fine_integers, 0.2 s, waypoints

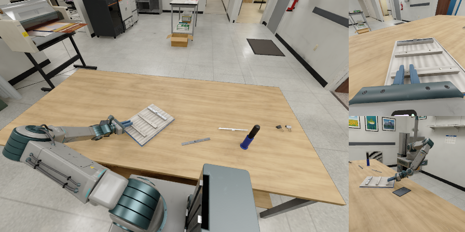R 348 -491 53, -49 -78 -40, -85 53 0, 14. Base. Head -80 47. Camera -62 71 786, 12 -67 -73, -98 -17 0
34752,-49128,5334,9891,-17837,6508,1407,0,0,0,-13954,8162

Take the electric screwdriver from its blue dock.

34291,-48757,7265,9851,-18056,6360,1407,2,0,3,-13951,8161
